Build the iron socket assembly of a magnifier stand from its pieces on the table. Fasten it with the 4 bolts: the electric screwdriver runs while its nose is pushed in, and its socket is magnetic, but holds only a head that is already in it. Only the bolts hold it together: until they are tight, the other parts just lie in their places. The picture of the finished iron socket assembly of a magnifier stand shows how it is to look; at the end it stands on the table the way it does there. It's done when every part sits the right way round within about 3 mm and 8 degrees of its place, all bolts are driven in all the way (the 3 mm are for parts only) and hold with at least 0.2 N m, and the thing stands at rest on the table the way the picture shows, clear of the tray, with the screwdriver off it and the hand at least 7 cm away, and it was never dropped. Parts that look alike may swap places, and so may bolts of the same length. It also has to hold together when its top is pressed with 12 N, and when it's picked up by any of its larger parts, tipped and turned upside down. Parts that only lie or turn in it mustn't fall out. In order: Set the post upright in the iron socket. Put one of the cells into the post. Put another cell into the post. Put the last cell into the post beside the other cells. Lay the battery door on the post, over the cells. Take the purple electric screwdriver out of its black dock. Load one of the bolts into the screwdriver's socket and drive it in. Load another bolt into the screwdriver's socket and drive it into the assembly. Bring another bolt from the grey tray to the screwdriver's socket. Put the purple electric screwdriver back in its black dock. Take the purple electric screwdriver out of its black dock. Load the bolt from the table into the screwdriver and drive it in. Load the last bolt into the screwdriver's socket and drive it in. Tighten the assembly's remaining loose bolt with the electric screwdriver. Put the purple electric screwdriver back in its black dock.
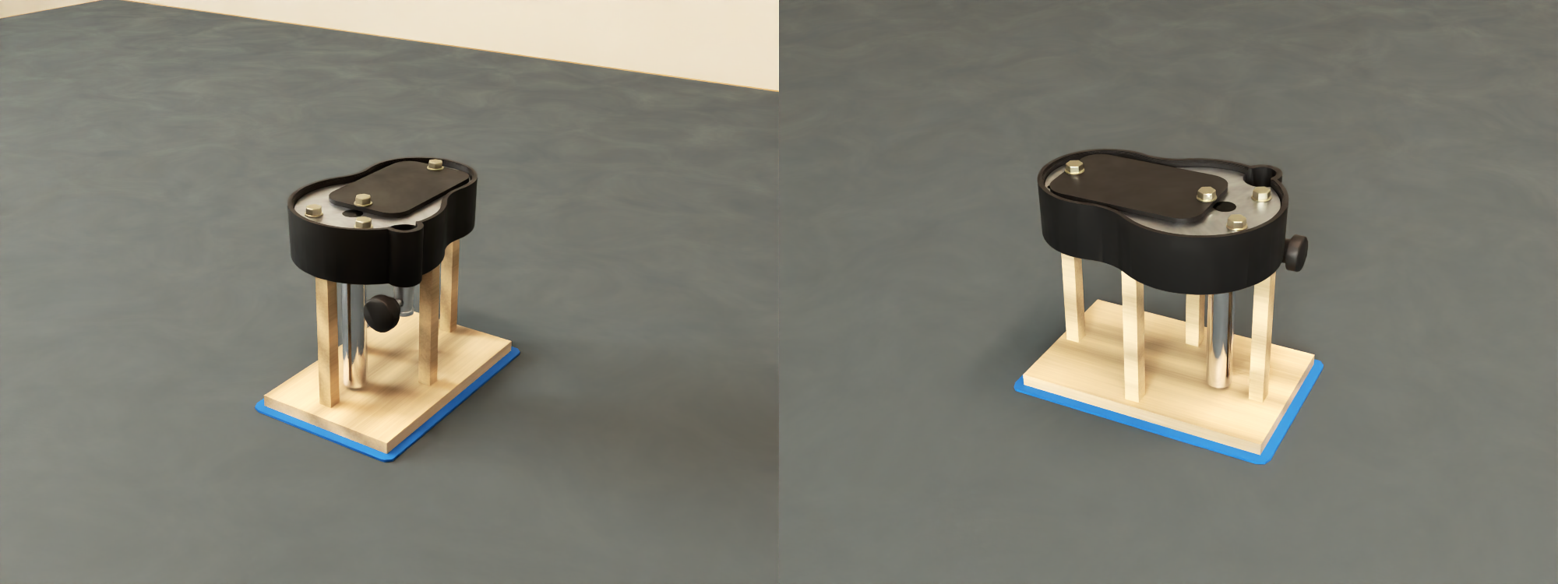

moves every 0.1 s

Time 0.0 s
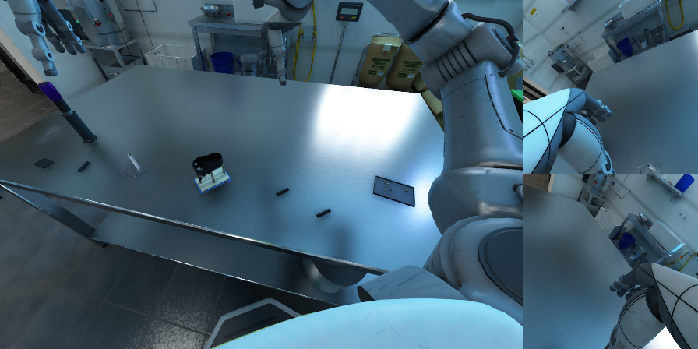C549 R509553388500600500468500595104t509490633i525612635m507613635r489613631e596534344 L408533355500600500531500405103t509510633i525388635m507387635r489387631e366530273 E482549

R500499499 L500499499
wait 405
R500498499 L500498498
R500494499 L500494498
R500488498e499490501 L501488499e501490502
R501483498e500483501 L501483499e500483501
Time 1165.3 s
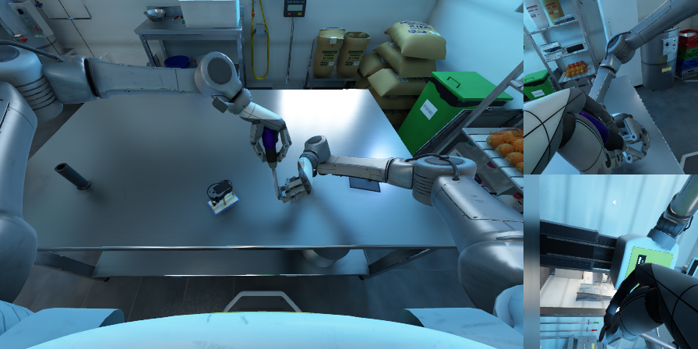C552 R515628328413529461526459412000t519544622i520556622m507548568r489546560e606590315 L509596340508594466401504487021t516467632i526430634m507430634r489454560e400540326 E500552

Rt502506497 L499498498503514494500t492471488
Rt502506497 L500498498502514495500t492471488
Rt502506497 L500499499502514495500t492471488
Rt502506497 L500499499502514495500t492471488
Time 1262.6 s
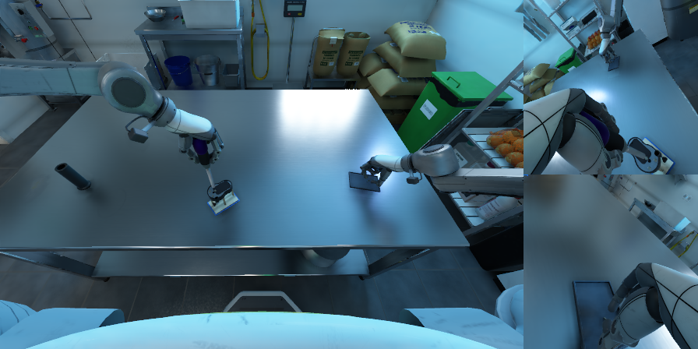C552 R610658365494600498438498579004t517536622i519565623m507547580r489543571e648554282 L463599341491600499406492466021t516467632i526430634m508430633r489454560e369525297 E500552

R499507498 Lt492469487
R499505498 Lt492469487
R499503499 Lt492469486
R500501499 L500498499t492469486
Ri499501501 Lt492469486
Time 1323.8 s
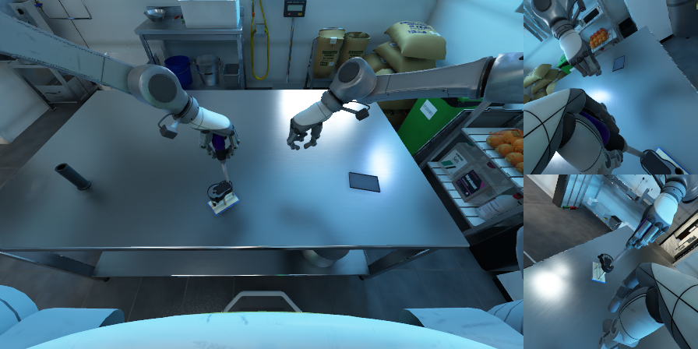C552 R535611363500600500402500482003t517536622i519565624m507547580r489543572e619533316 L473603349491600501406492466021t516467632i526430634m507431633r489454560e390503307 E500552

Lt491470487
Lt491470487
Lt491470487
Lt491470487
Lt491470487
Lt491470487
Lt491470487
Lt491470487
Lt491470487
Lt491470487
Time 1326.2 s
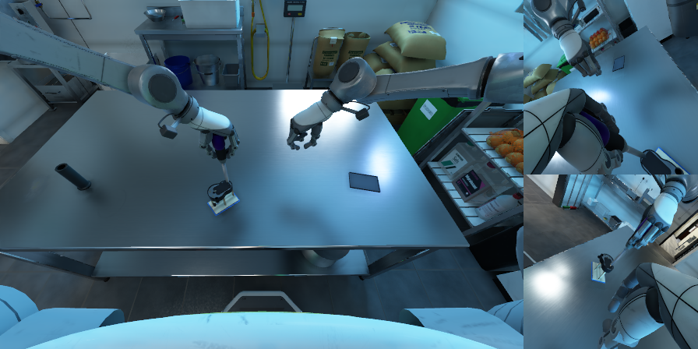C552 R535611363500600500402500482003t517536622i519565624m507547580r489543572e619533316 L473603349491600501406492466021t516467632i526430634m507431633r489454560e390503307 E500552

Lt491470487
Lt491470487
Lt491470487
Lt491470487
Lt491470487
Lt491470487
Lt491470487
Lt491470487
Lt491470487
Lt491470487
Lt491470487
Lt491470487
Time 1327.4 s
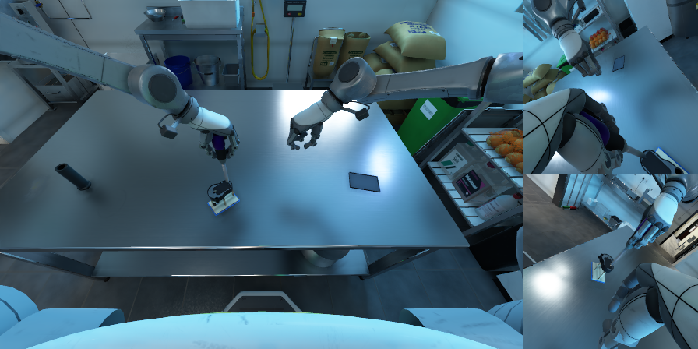C552 R535611363500600500402500482003t517536622i519565624m507547580r489543572e619533316 L473603349491600501406492466021t516467632i526430634m507431633r489454560e390503307 E500552

Lt491470487
Lt491470487
Lt491470487
Lt491470487
Lt491470487
Lt491470487
Lt491470487
Lt491470487
Lt491470487
Lt491470487
Lt491470487
Lt491470487
Lt491470487
Lt491470487
Lt491470487
Lt491470487
Lt491470487
Lt491470487
Lt491470487
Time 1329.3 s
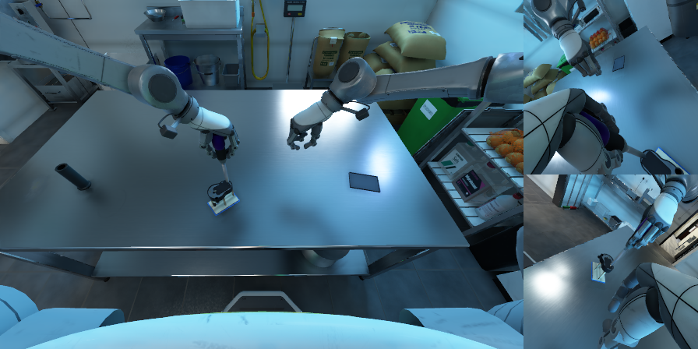C552 R535611363500600500402500482003t517536622i519565624m507547580r489543572e619533316 L473603349491600501406492466021t516467632i526430634m507431633r489454560e390503307 E500552

Lt491470487
Lt491470487
Lt491470487
Lt491470487
Lt491470487
Lt491470487
Lt491470487
Lt491470487
Lt491470487
Lt491470487
Lt491470487
Lt491470487
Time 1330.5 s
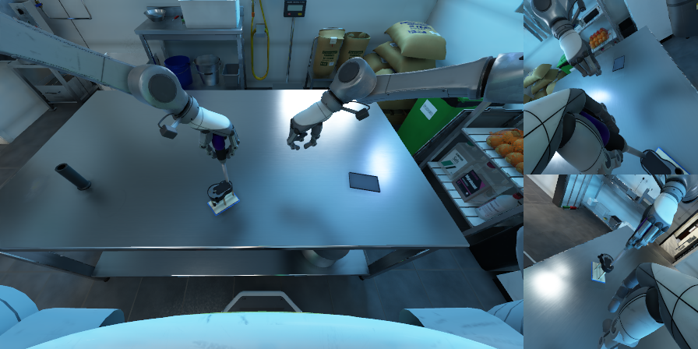C552 R535611363500600500402500482003t517536622i519565624m507547580r489543572e619533316 L473603349491600501406492466021t516467632i526430634m507431633r489454560e390503307 E500552

Lt491470487
Lt491470487
Lt491470487
Lt491470487
Lt491470487
Lt491470487
Lt491470487
Lt491470487
Lt491470487
Lt491470487
Lt491470487
Lt491470487
Lt491470487
Lt491470487
Lt491470487
Lt491470487
Lt491470487
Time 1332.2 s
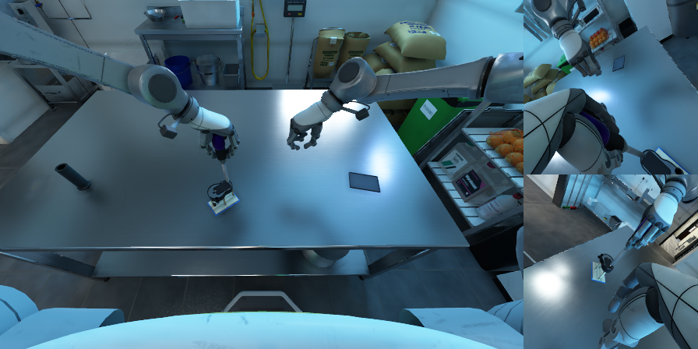C552 R535611363500600500402500482003t517536622i519565624m507547580r489543572e619533316 L473603349491600501406492466021t516467632i526430634m507431633r489454560e390503307 E500552

Lt491470487
Lt491470487
Lt491470487
Lt491470487
Lt491470487
Lt491470487
Lt491470487
Lt491470487
Lt491470487
Lt491470487
Lt491470487
Lt491470487
Lt491470487
Lt491470487
L500499499t491470487
L500499500t491470487
L500500500t491470487
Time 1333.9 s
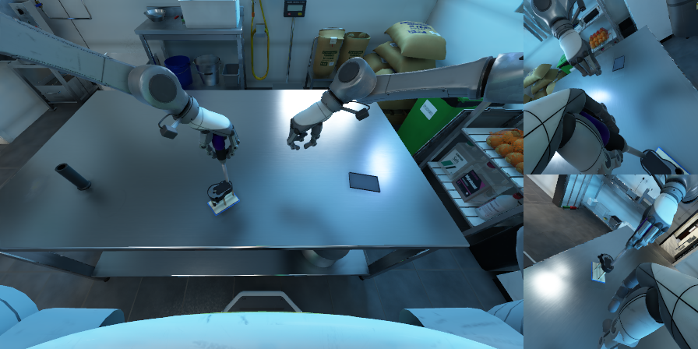C552 R535611363500600500402500482003t517536622i519565624m507547580r489543572e619533316 L473603349491600501406492466021t516467632i526430634m507431633r489454560e390503307 E500552

L500502499t491470487
L500503499t491470487
L501503499t491470487
L501503499t491470487
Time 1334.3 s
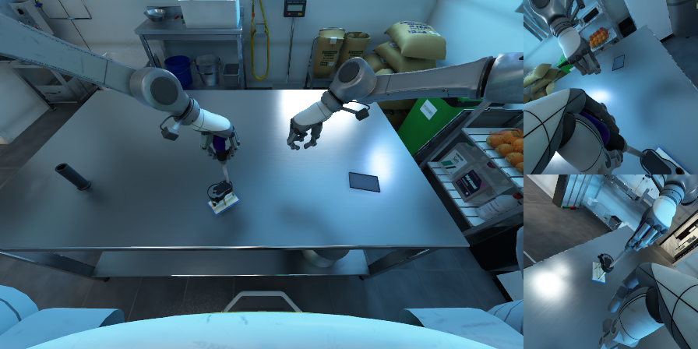C552 R535611363500600500402500482003t517536622i519565624m507547580r489543572e619533316 L473604349491600501406492466021t516467632i526430634m507431633r489454560e391504308 E500552

L500502498t491470487
L499501498t491470487
Lt491470487
Lt491470487
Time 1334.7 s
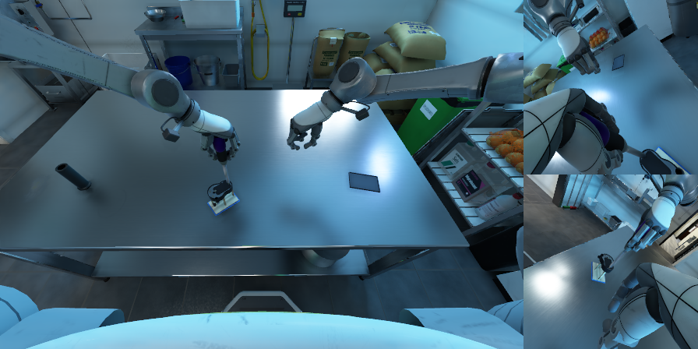C552 R535611363500600500402500482003t517536622i519565624m507547580r489543572e619533317 L473605349491600501406492466021t516467632i526430634m507431633r489454560e391504308 E500552

L500501499t491470487
Lt491470487
Lt491470487
L500498498t491470487
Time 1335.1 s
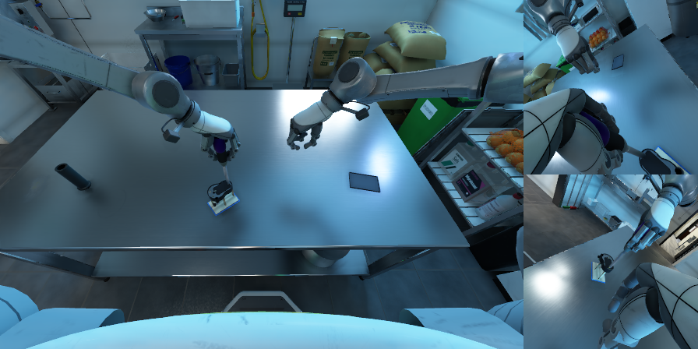C552 R535611363500600500402500482003t517536622i519565624m507547580r489543572e619533316 L473606349491600501406492466021t516467632i526430634m507431633r489454560e391504308 E500552

L500500498t491470487
L500500499t491470487
L500500499t491470487
L500499499t491470487
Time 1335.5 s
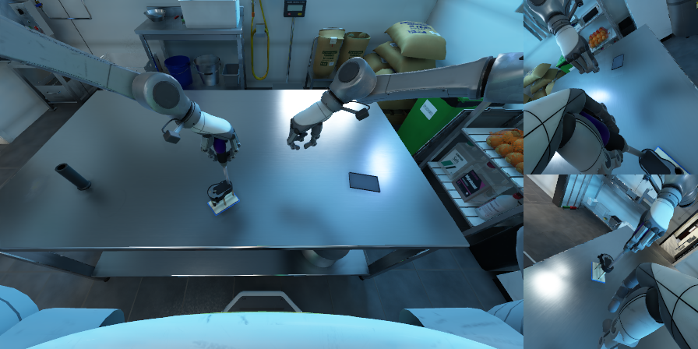C552 R535611363500600500402500482003t517536622i519565624m507547580r489543572e619533316 L473606349491600501406492466021t516467632i526430634m507431633r489454560e391504309 E500552

Lt491470487
Lt491470487
Lt491470487
Lt491470487
Lt491470487
Lt491470487
Lt491470487
Lt491470487
Lt491470487
Lt491470487
Lt491470487
Lt491470487
Lt491470487
Lt491470487
Lt491470487
Lt491470487i497516494
Lt491470487
Lt491470487
Lt491470487
Lt491470487
Lt491470487
Lt491470487
Lt491470487
Lt491470487
Lt491470487
Lt491470487
Lt491470487
Lt491470487
Lt491470487
Lt491470487
Lt491470487
Lt491470487
Lt491470487
Lt491470487
Lt491470487
Lt491470487
Lt491470487
Lt491470487
Lt491470487
Lt491470487
Lt491470487
Lt491470487
Lt491470487
Lt491470487
Lt491470487
Lt491470487
Lt491470487
L500499498t491470487
Lt491470487
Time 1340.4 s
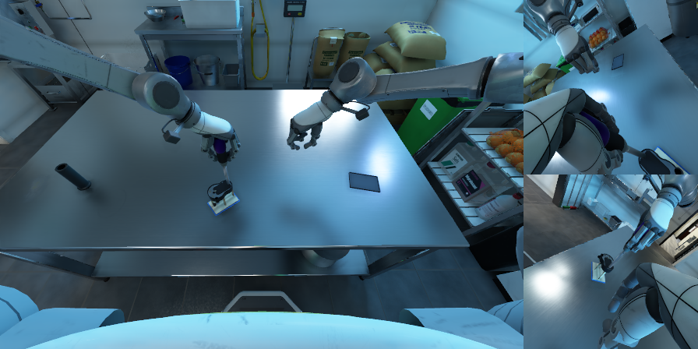C552 R535611363500600500402500482003t517536622i519565624m507547580r489543572e619533316 L474606349491600501406492466021t516467632i526430634m507431633r489454560e391504309 E500552

L501499498t491470487
Lt491470487
Lt491470487m500511495
L500499499t491470487
L499499500t491470487
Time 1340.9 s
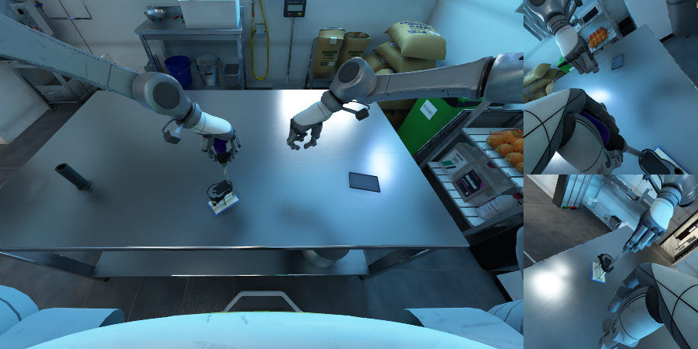C552 R535611363500600500402500482003t517536622i519565624m507547580r489543572e619533316 L474606349491600501406492466021t516467632i526430634m508431633r489454560e392504309 E500552

L498499501t491470487m499511495
Lt491470487
L498499500t491470487
Lt491470487
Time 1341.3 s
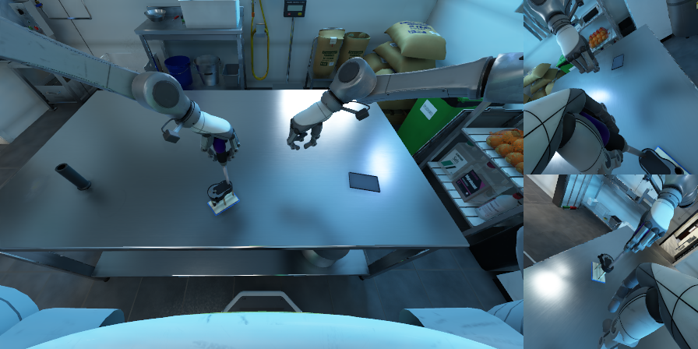C552 R535611363500600500402500482003t517536622i519565624m507547580r489543572e619533316 L473606349492600501406492466021t516467632i526430634m508431633r489454560e390505309 E500552

L500499499t491470487
L501499498t491470487
Lt491470487
Lt491470487
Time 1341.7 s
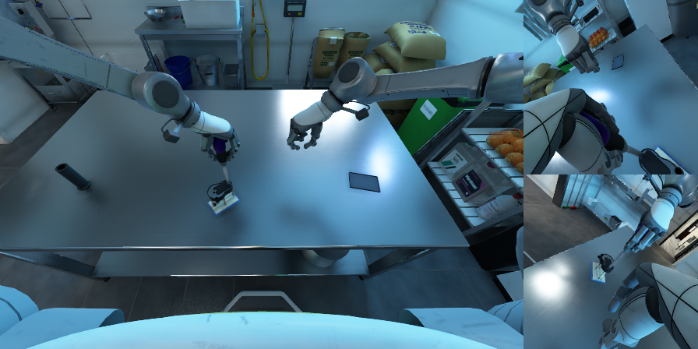C552 R535611363500600500402500482003t517536622i519565624m507547580r489543572e619533316 L473606349492600501406492466021t516467632i526430634m508431633r489454560e391505309 E500552

Lt491470487
Lt491470487
Lt491470487
Lt491470487
Lt491470487
Lt491470487
Lt491470487
Lt491470487
Lt491470487
Lt491470487
Lt491470487
Lt491470487
Lt491470487
Lt491470487
Lt491470487
Lt491470487
Lt491470487
Lt491470487
Lt491470487
Lt491470487
Lt491470487
Lt491470487
Lt491470487
Lt491470487
Lt491470487
Lt491470487
Lt491470487
Lt491470487
Lt491470487
Lt491470487
Lt491470487
Lt491470487
Lt491470487
Lt491470487
Lt491470487
Lt491470487
Lt491470487
Lt491470487
Lt491470487
Lt491470487
Lt491470487
Lt491470487
Lt491470487
Lt491470487
Lt491470487
Lt491470487
Lt491470487
L501499498t491470487
L502499498t491470487
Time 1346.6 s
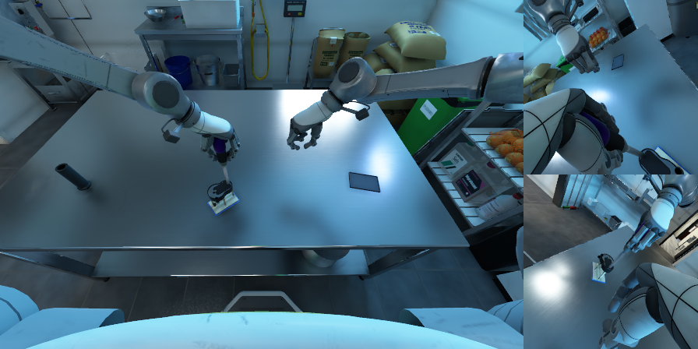C552 R535611363500600500402500482003t517536622i519565624m507547580r489543572e619533316 L473606349491600501406492466021t516467632i526430634m508431633r489454560e391505309 E500552

L502499498t491470487
L502499497t491470487
Lt491470487
L502499498t491470487
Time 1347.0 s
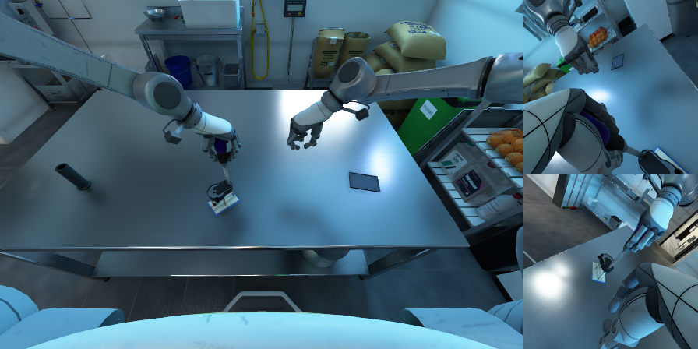C552 R535611363500600500402500482003t517536622i519565624m507547580r489543572e619533316 L474606349491600501406492466021t516468632i526430634m507431633r489454560e392504309 E500552

Lt491470487i498515495
Lt491470487
Lt491469487
L500499499t491470487
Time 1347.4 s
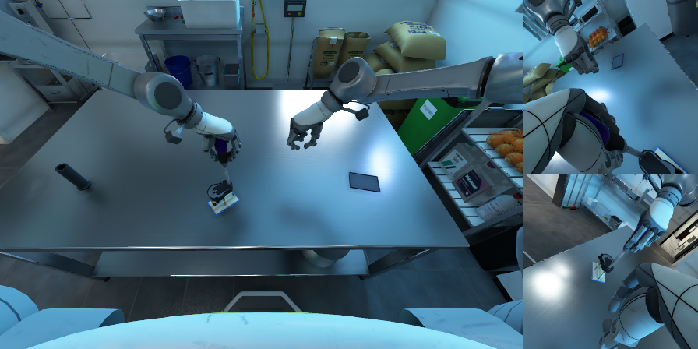C552 R535611363500600500402500482003t517536622i519565624m507547580r489543572e619533316 L474606349491600501406492466021t516468632i526430634m507431633r489454560e393503309 E500552

L499499499t491470487
Lt491470487
Lt491470487
Lt491470487
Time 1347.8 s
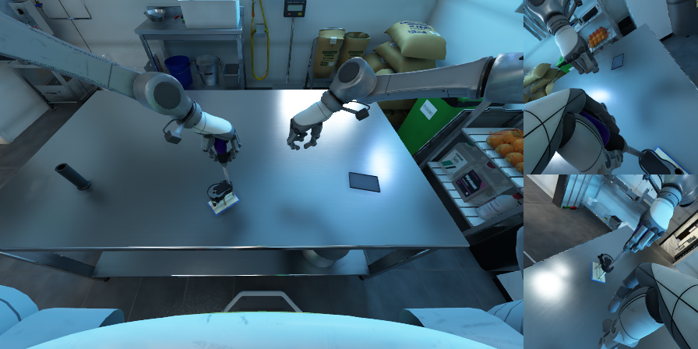C552 R535611363500600500402500482003t517536622i519565624m507547580r489543572e619533316 L474606349491600501406492466021t516468632i526430634m508431633r489454560e392504309 E500552

Lt491470487
Lt491470487
Lt491470487
Lt491470487
L500499499t491470487
Lt491470487
Lt491470487
Lt491470487
Lt491470487
L500499498t491470487
Lt491470487
Lt491470487
Lt491470487
Lt491470487
Lt491470487
Lt491470487
Lt491470487
Lt491470487
Lt491470487
Lt491470487
Lt491470487
Lt491470487
Lt491470487
Lt491470487
Lt491470487
Lt491470487
Lt491470487
Lt491470487
Lt491470487
Lt491470487
Lt491470487
Lt491470487
Lt491470487
Lt491470487
Lt491470487
Lt491470487
Lt491470487
Lt491470487
Lt491470487
Lt491470487
Lt491470487
Lt491470487
Lt491470487
Lt491470487
Lt491470487
Lt491470487
Lt491470487
Lt491470487
Lt491470487
Lt491470487
Lt491470487
Lt491470487
Lt491470487
Lt491470487
Lt491470487
Lt491470487
Lt491469487
Lt491469487i497515494
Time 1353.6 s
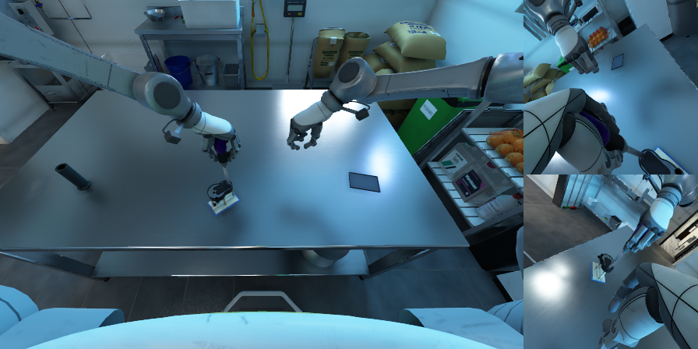C552 R535611363500600500402500482003t517536622i519565624m507547580r489543572e619533316 L474606349491600501406492466021t516468632i526430634m507431633r489454560e392504309 E500552

Lt491470487
Lt491470487
L501499498t491469487
L501499497t491469487
L501500497t491469487m500510496
Lt491469487
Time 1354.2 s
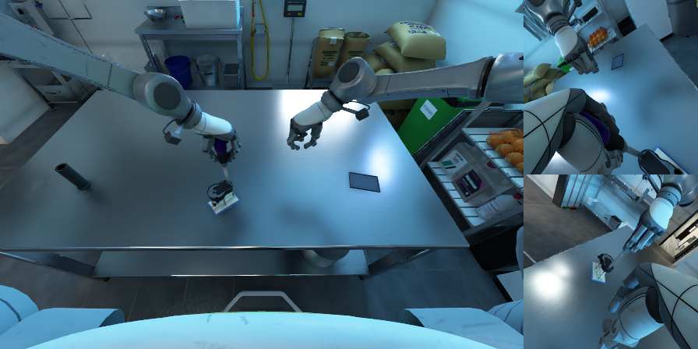C552 R535611363500600500402500482003t517536622i519565624m507547580r489543572e619533316 L474606349491600502406492466021t516468632i526430633m508431633r489454560e392503309 E500552

Lt491469487
L500499499t491469487m499510496
L499499500t491469487
L498499501t491469487
